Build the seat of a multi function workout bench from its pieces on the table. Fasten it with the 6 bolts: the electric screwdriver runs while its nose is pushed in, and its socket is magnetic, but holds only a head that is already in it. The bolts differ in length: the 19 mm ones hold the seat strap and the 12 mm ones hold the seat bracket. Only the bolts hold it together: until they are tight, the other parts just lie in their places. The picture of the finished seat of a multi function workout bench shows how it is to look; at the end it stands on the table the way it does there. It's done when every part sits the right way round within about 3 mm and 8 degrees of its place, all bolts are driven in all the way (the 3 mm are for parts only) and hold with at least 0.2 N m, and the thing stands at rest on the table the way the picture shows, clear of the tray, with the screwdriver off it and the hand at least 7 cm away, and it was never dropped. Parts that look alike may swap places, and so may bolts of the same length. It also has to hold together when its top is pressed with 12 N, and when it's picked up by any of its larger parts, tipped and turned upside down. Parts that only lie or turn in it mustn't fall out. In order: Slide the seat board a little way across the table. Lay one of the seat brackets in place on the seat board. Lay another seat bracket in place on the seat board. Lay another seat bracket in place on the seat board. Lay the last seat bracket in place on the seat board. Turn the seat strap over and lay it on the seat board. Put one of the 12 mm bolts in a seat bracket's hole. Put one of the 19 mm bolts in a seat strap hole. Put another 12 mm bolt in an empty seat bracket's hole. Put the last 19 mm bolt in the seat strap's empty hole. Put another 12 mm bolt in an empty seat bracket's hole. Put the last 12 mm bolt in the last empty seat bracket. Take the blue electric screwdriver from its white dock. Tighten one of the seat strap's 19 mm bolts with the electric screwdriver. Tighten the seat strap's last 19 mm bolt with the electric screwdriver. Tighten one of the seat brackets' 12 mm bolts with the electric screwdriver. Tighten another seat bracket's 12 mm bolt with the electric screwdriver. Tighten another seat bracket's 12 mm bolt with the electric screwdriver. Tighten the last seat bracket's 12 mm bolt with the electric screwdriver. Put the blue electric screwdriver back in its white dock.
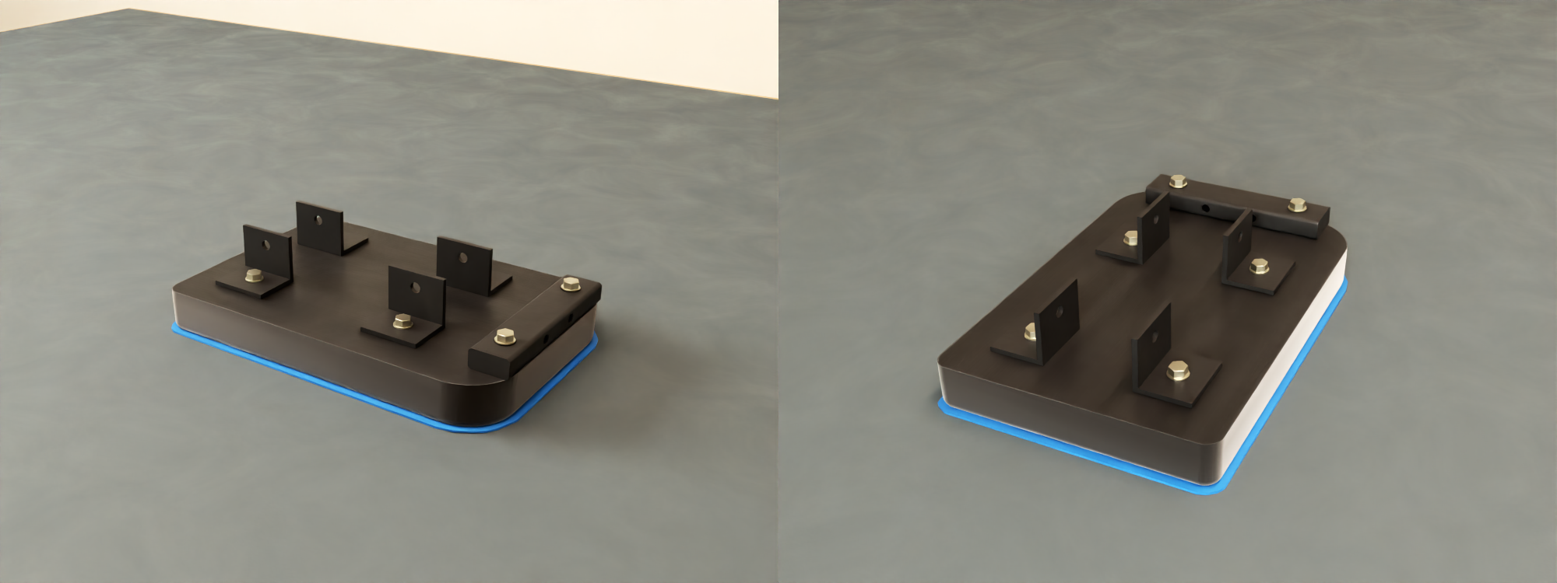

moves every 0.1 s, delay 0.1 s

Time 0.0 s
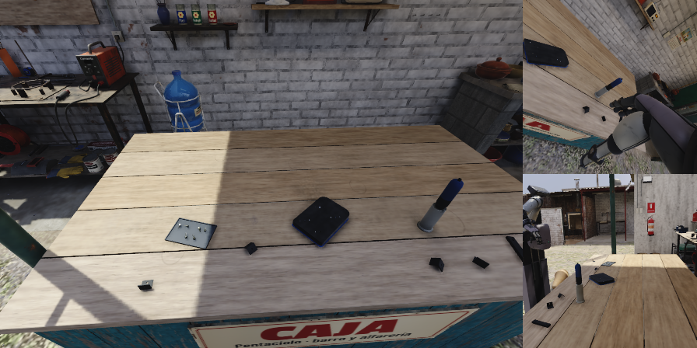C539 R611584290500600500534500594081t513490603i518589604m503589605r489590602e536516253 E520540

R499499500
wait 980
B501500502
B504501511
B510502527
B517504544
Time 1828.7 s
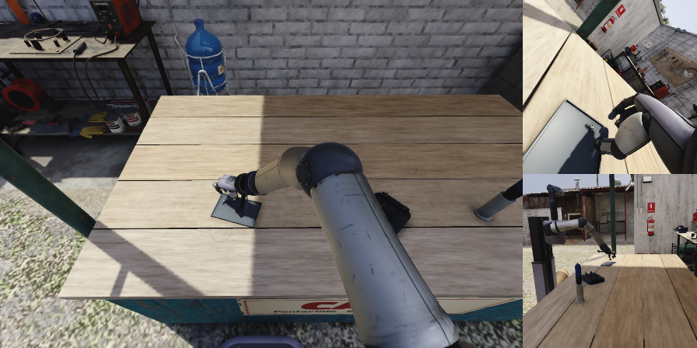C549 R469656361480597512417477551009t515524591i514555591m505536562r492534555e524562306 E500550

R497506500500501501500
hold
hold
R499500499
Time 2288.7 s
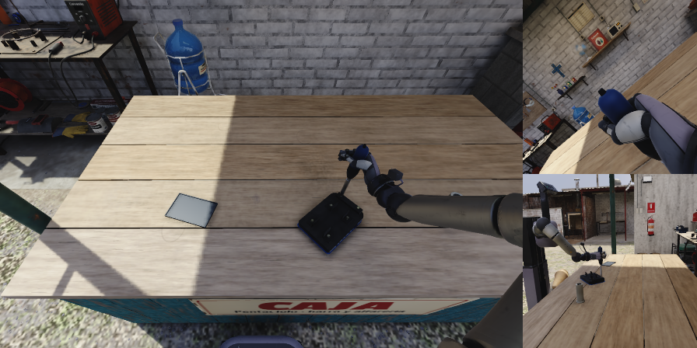C550 R555614365413498549549507587000t512540601i517538603m504539602r490541600e594560277 E500550

hold
hold
hold
hold
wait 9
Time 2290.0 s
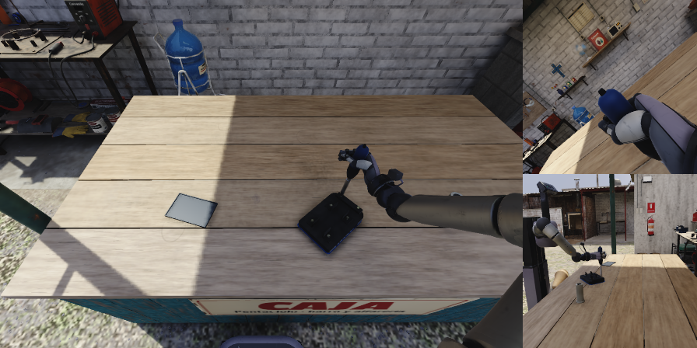C550 R555614365413498549549507587000t512540601i517538603m504539602r490541600e594560277 E500550

hold
hold
hold
hold
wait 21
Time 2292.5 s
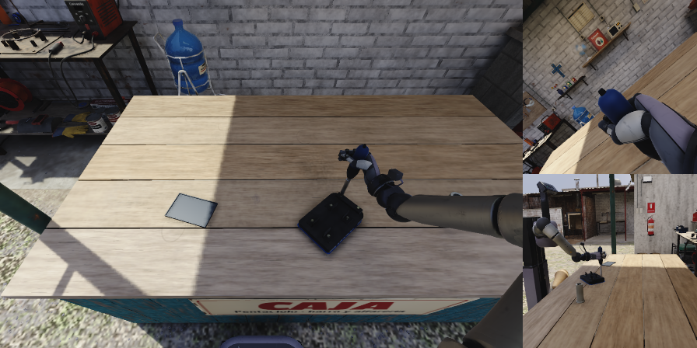C550 R555614365413498549549507587000t512540601i517538603m504539602r490541600e594560277 E500550

hold
hold
hold
hold
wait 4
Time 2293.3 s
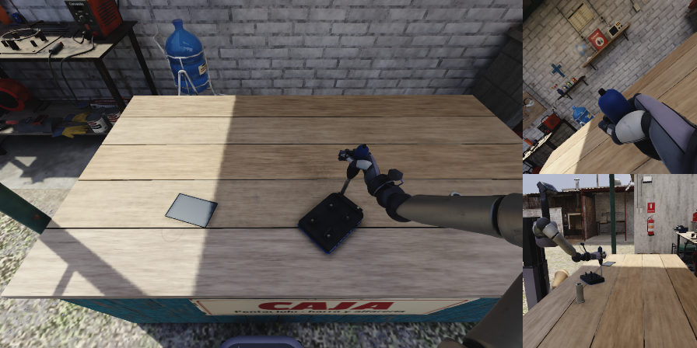C550 R555614365413498549549507587000t512540601i517538603m504539602r490541600e594560277 E500550

hold
hold
hold
hold
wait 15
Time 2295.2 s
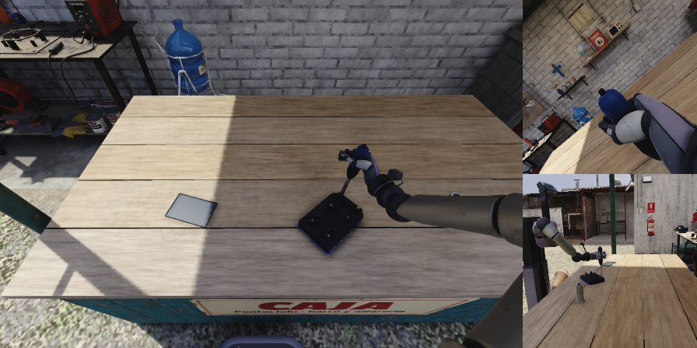C550 R555614365413498549549507587000t512540601i517538603m504539602r490541600e594560277 E500550

hold
hold
hold
hold
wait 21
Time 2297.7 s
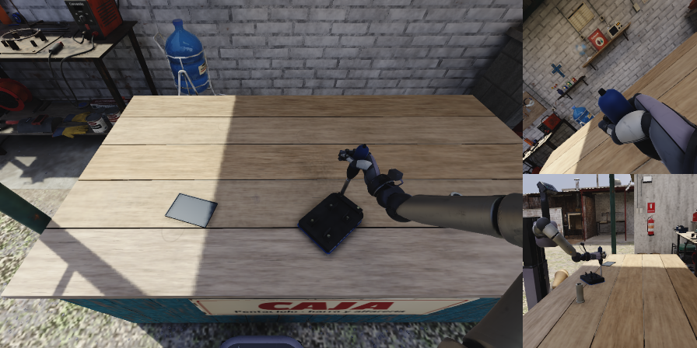C550 R555614365413498549549507587000t512540601i517538603m504539602r490541600e594560277 E500550

hold
hold
hold
hold
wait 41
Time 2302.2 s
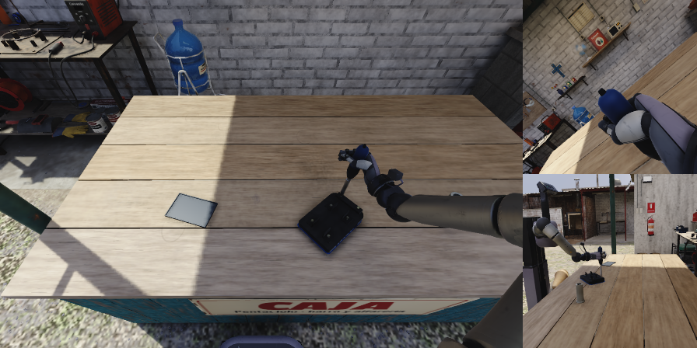C550 R555614365413498549549507587000t512540601i517538603m504539602r490541600e594560277 E500550

hold
hold
hold
hold
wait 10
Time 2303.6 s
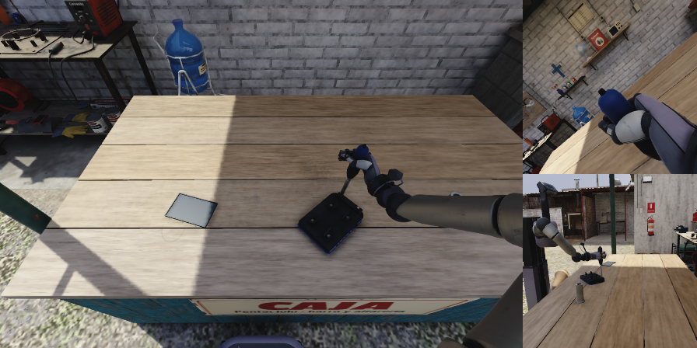C550 R555614365413498549549507587000t512540601i517538603m504539602r490541600e594560277 E500550

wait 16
R499499500
R499498500
R499497500
R499497499
R499496498
hold
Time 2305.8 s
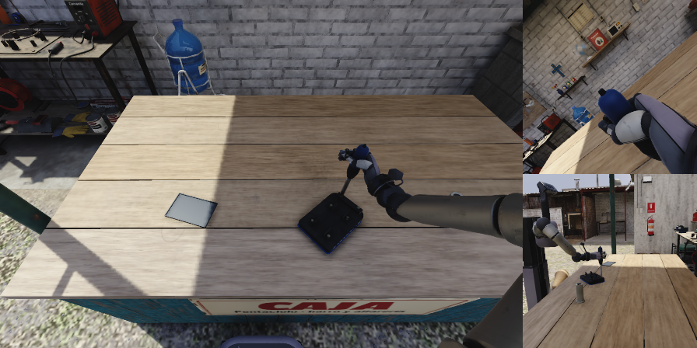C550 R555614365413498549549507587000t512540601i517538603m504539602r490541600e594560276 E500550

R499497498
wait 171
R498498499
hold
R498499499
hold
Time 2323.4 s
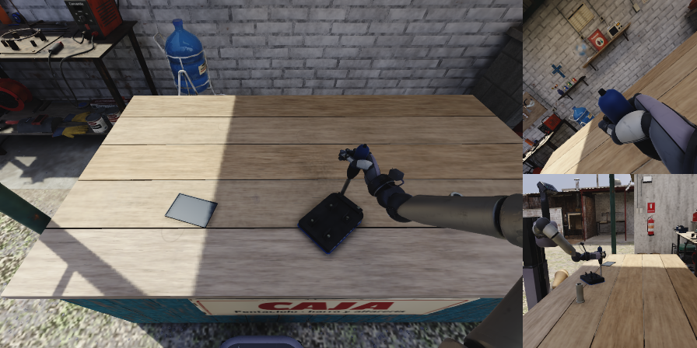C550 R555613365413498549549507587000t512540601i517538603m504539602r490541600e595560276 E500550

R499500498
R500500498
hold
R500500499
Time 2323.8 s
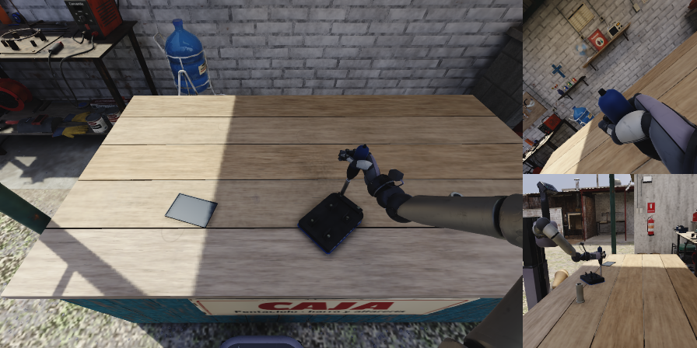C550 R555614364413498549548507587000t512540601i517538603m504539602r490541600e595560276 E500550

hold
R499500500
hold
R499501499
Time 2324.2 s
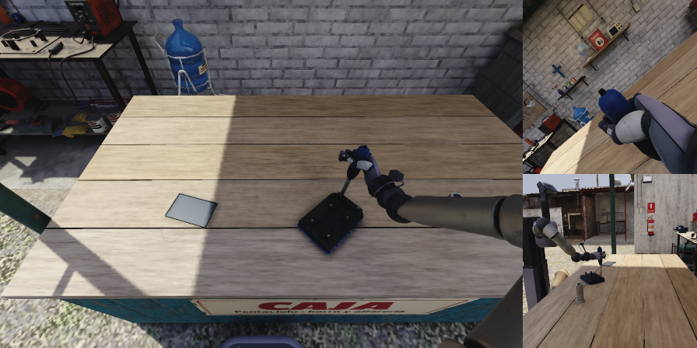C550 R555614365413498549548506587000t512540601i517538603m504539602r490541600e595560276 E500550

hold
R499499499
hold
hold
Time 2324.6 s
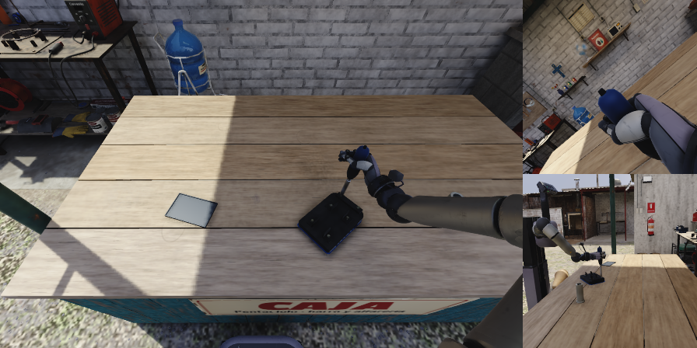C550 R555614365413498549549506587000t512540601i517538603m504539602r490541600e595560276 E500550

hold
hold
hold
hold
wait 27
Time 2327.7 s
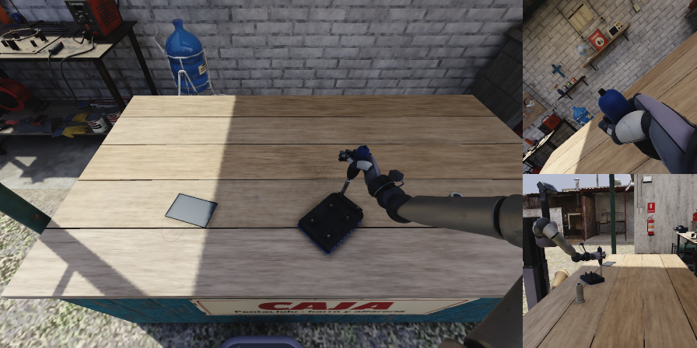C550 R555614365413498549548506587000t512540601i517538603m504539602r490541600e595560276 E500550

hold
hold
hold
hold
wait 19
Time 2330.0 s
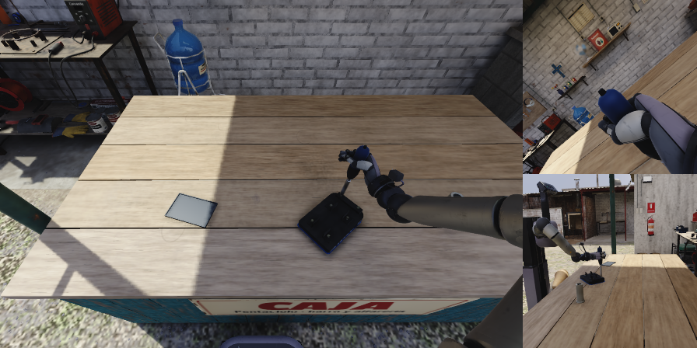C550 R555614365413498549548506587000t512540601i517538603m504539602r490541600e595560276 E500550

hold
hold
hold
hold
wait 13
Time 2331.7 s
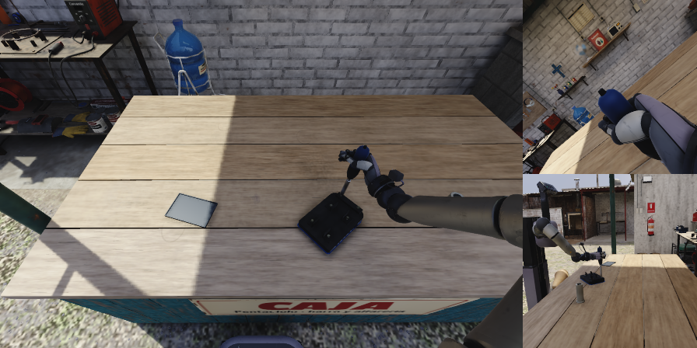C550 R555614365413498549548506587000t512540601i517538603m504539602r490541600e595560276 E500550

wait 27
Rt513523486
hold
hold
hold
hold
hold
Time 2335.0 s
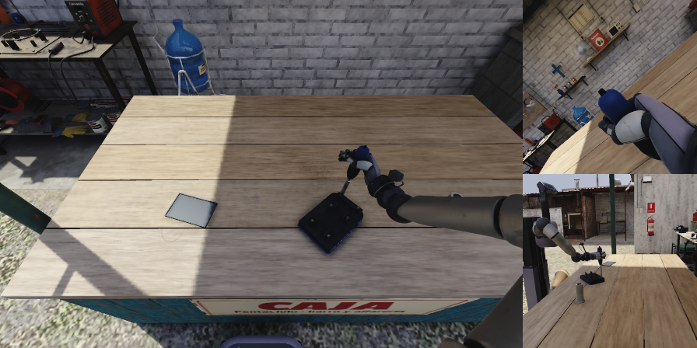C550 R555614365413498549548506587000t512540601i517538603m504539602r490541600e595560276 E500550

hold
hold
hold
hold
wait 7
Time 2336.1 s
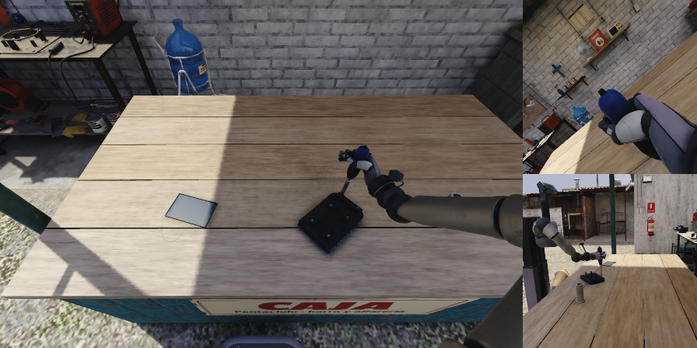C550 R555614365413498549548506587000t512540601i517538603m504539602r490541600e595560276 E500550

hold
hold
hold
hold
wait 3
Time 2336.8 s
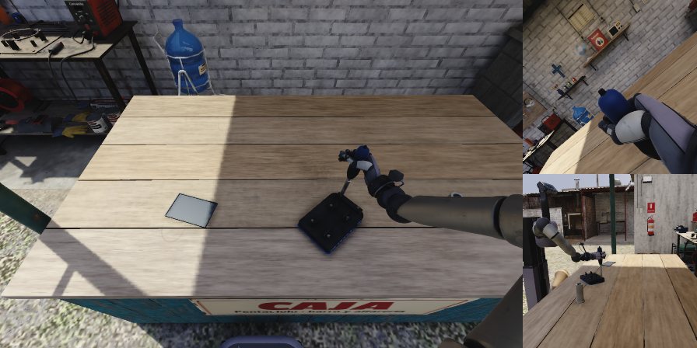C550 R555614365413498549548506587000t512540601i517538603m504539602r490541600e595560276 E500550

hold
hold
hold
hold
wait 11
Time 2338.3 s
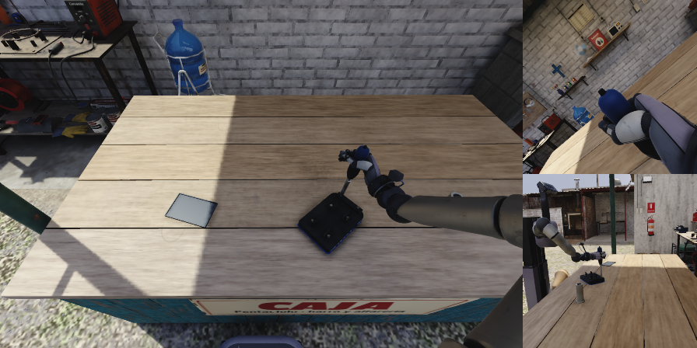C550 R555614365413498549548506587000t512540601i517538603m504539602r490541600e595560276 E500550

hold
hold
hold
hold
hold
hold
hold
hold
hold
hold
hold
hold
hold
hold
hold
hold
hold
Rt512523487
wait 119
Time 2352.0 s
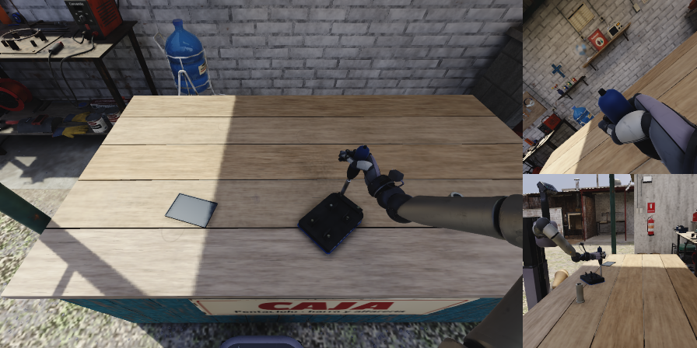C550 R555614365413498549548506587000t512540601i517537603m504539602r490541600e595560276 E500550

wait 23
R499498500499501500500
R499498501
hold
R498498501
hold
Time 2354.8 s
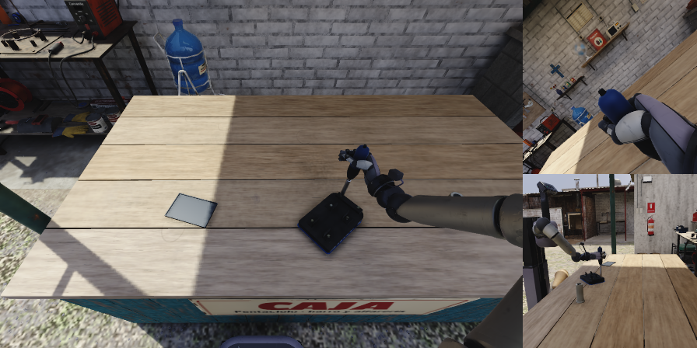C550 R555614365413498549549507587000t512540601i517537603m504539602r490541600e595560276 E500550

hold
R498499500
hold
R498500500
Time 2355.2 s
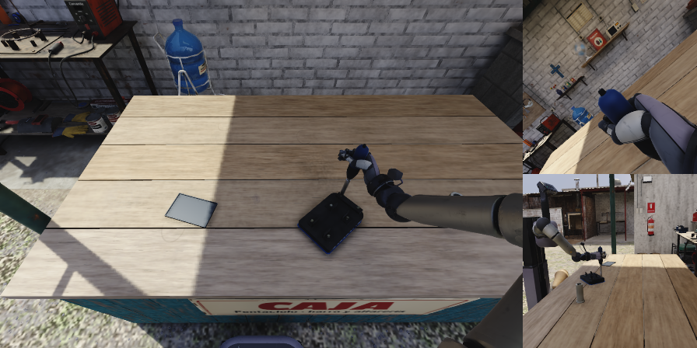C550 R555614365413498549549507587000t512540601i517537603m504539602r490541600e594560276 E500550

hold
R499501500
hold
R500502500
hold
R500503499
R499503499
R499504499
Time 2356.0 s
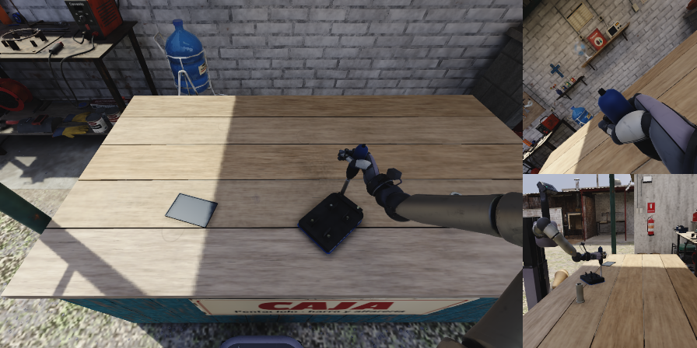C550 R555614366413498549549507587000t512540601i517537603m504539602r490541600e594560277 E500550

hold
R499499500
R499499500500500500500
hold
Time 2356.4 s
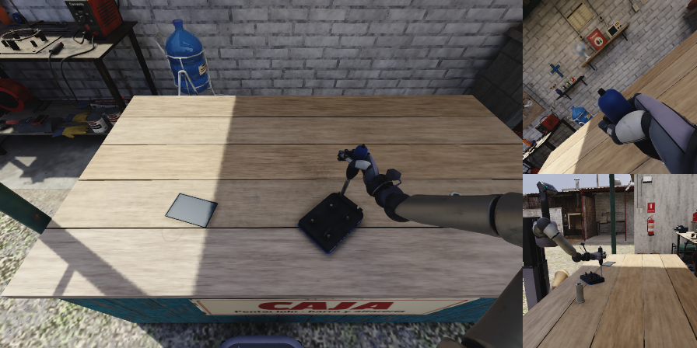C550 R555615366413499550549507587000t512540601i517537603m504539602r490541600e594560277 E500550

hold
hold
hold
hold
hold
hold
R499498499
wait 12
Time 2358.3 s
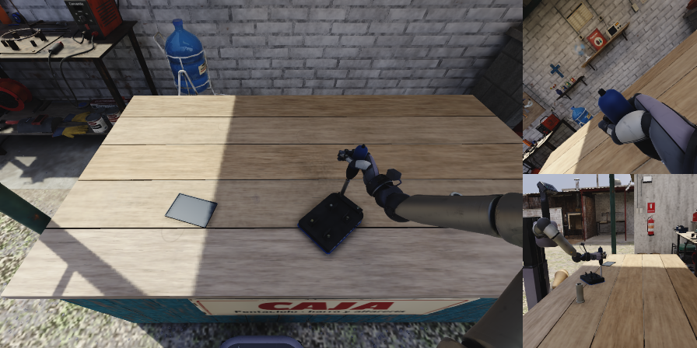C550 R555614366413498550549507587000t512540601i517537603m504539602r490541600e594560277 E500550

hold
hold
hold
hold
hold
hold
hold
hold
hold
hold
hold
hold
hold
hold
hold
hold
hold
hold
hold
hold
hold
hold
hold
Rt513523486
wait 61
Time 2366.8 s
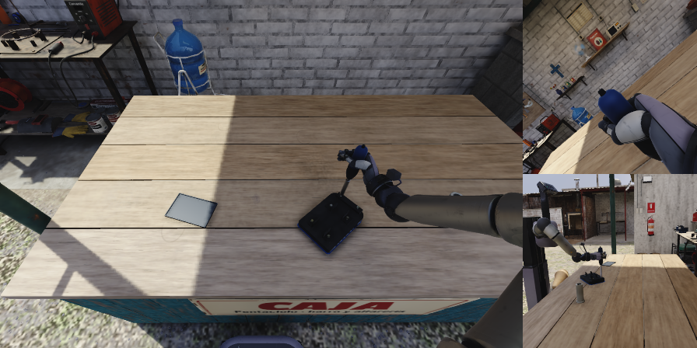C550 R555614366413498550549507587000t512540601i517537603m504539602r490541600e594560277 E500550

hold
hold
hold
hold
hold
hold
hold
Rt512523487
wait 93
R499499499500499499500
hold
R500500499
hold
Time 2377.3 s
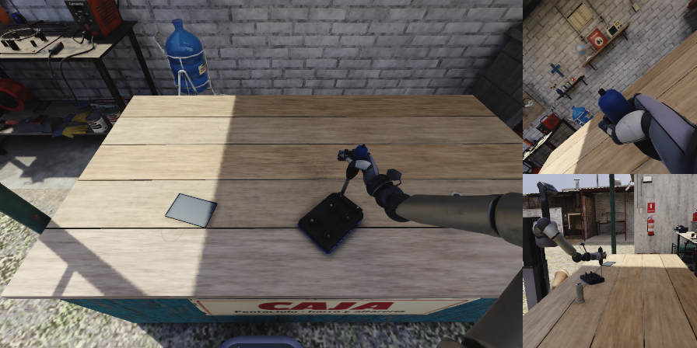C550 R555615366413498549549507587000t512540601i517537603m504539602r490541600e594560277 E500550

R499501498
R499501498
hold
hold
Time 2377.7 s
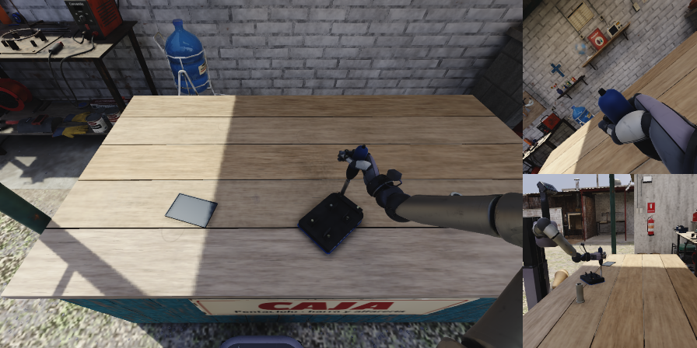C550 R555615365413498549549507587000t512540601i517537603m504539602r490541600e594560277 E500550

R500502499
hold
R499503500
hold
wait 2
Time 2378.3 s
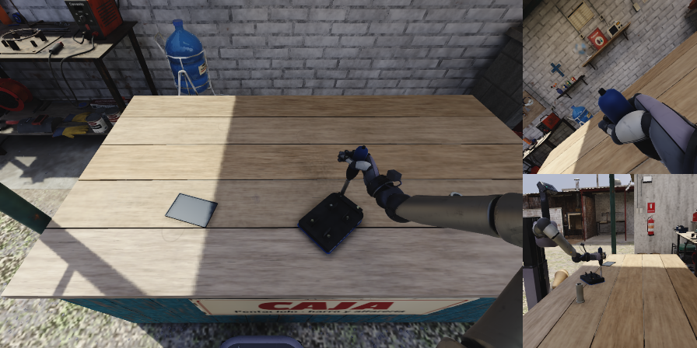C550 R555615366413499549549507587000t512540601i517537603m504539602r490541600e594560278 E500550

R500503500
hold
hold
hold
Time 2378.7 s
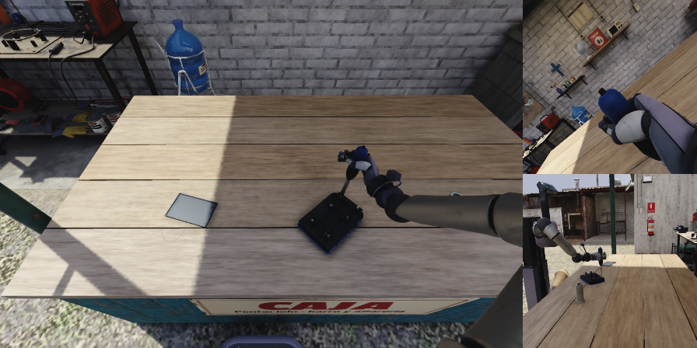C550 R555615366413499549549507587000t512540601i517537603m504539602r490541600e594560278 E500550

hold
hold
hold
R499503499
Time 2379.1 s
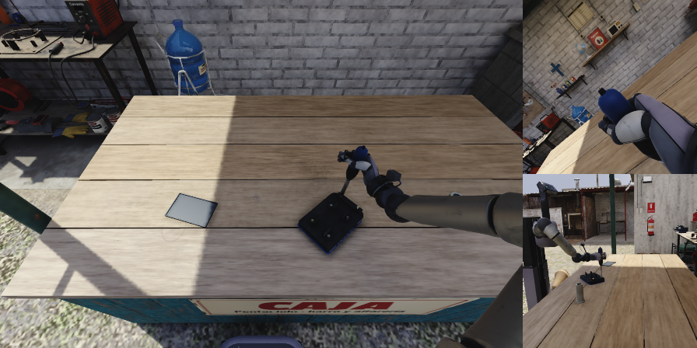C550 R555616366413499549549507587000t512540601i517537603m504539602r490541600e594560278 E500550

hold
R500503499
hold
hold
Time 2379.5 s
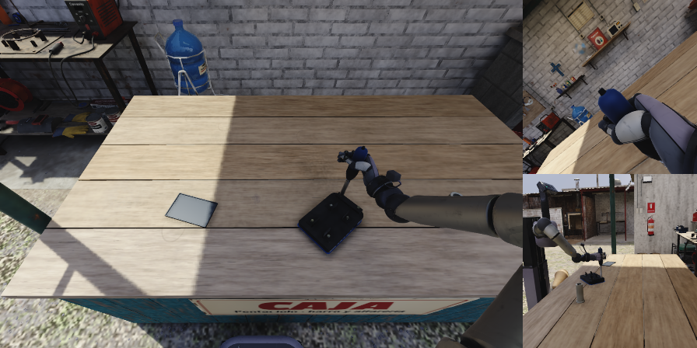C550 R555616366413499549549507587000t512540601i517537603m504539602r490541600e594561278 E500550

R500503499
hold
hold
R500503500
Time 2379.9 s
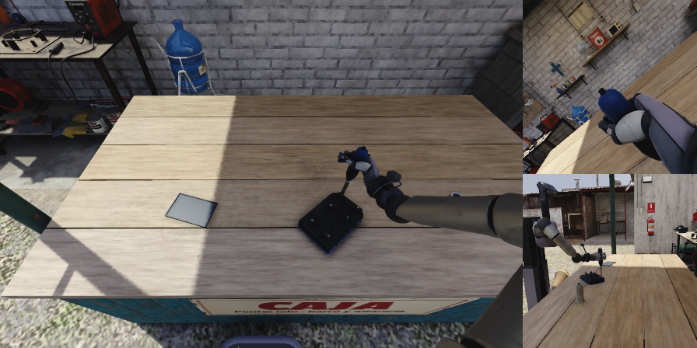C550 R555616365413499549549507587000t512540601i517537603m504539602r490541600e594561278 E500550

R500504500
hold
R499504499
hold
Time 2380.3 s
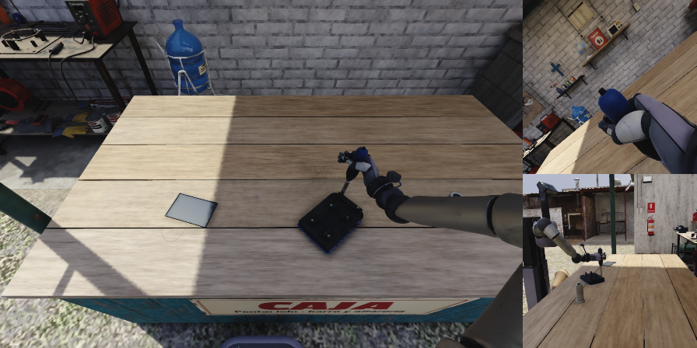C550 R555616366413499549549506587000t512540601i517537603m504539602r490541600e594561278 E500550

hold
hold
R499503500
hold
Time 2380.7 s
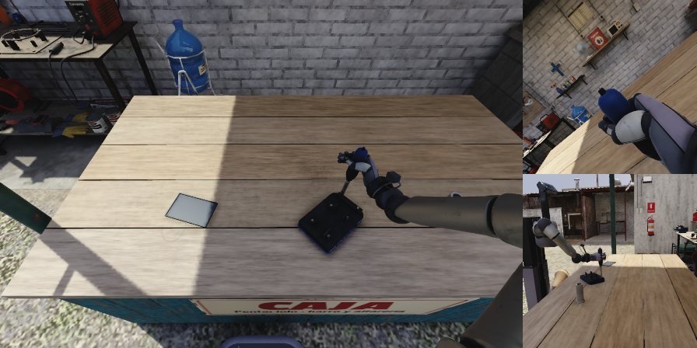C550 R555616365413499549549506587000t512540601i517537603m504539602r490541600e594561278 E500550

R499504500
hold
hold
R500504500
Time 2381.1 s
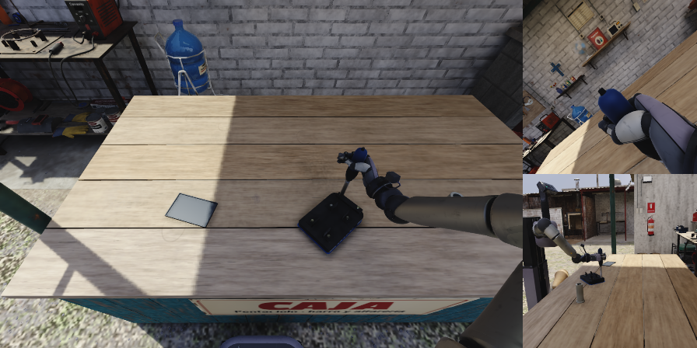C550 R555617365413499549549506587000t512540601i517537603m504539602r490541600e594561278 E500550

hold
R499504500
hold
hold
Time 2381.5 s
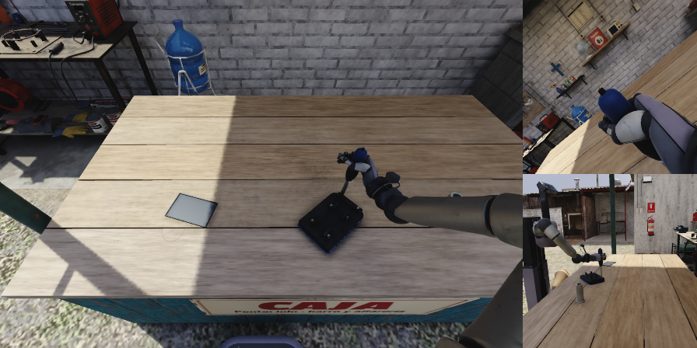C550 R555617366413499549549506587000t512540601i517537603m504539602r490541600e594561279 E500550

hold
hold
hold
hold
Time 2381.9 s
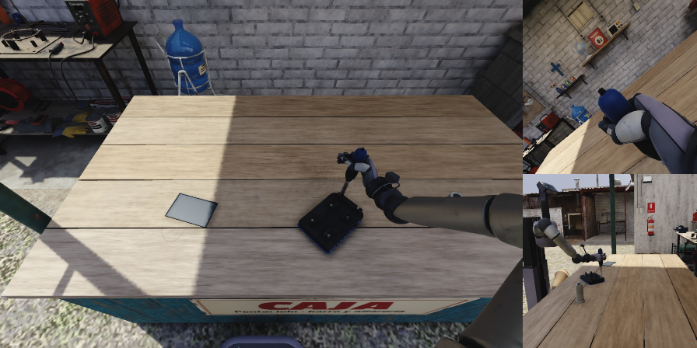C550 R555617366413499549549506587000t512540601i517537603m504539602r490541600e594561279 E500550

hold
hold
hold
hold
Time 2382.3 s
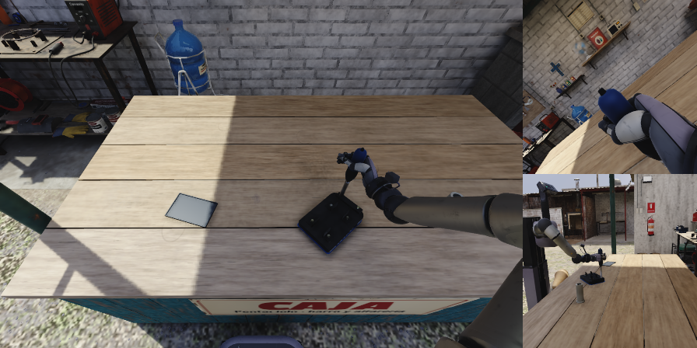C550 R555617366413499549549506587000t512540601i517537603m504539602r490541600e594561279 E500550

hold
R500503500i498478485
hold
Ri498477484
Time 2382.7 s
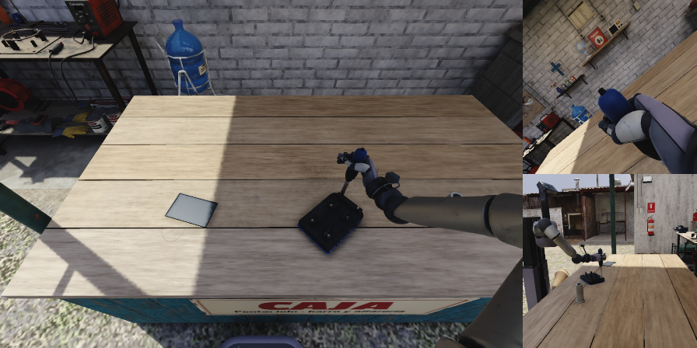C550 R555617366413499549549507587000t512540601i517538603m504539602r490541600e594561279 E500550

hold
hold
hold
hold
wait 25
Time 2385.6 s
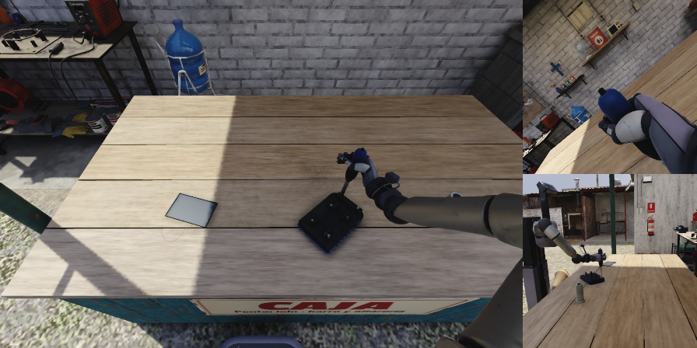C550 R555617366413499549549507587000t512540601i517538603m504539602r490541600e594561279 E500550

hold
hold
hold
hold
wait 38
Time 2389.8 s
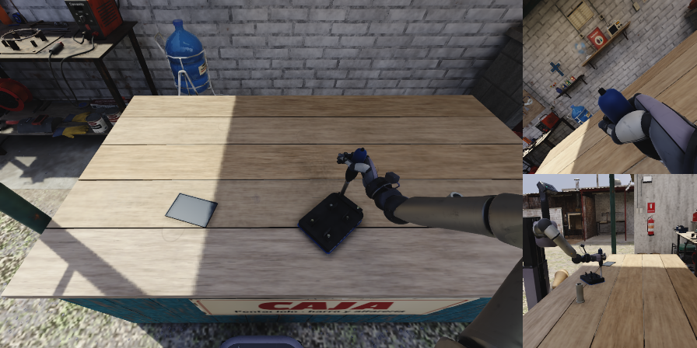C550 R555617366413499549549507587000t512540601i517538603m504539602r490541600e594561279 E500550

hold
hold
hold
hold
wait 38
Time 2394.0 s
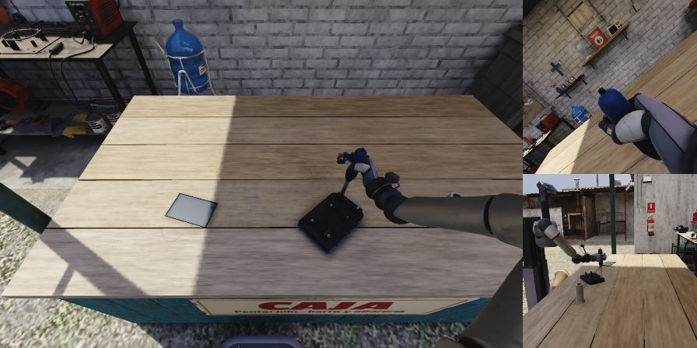C550 R555617366413499549549507587000t512540601i517538603m504539602r490541600e594561279 E500550

hold
hold
hold
hold
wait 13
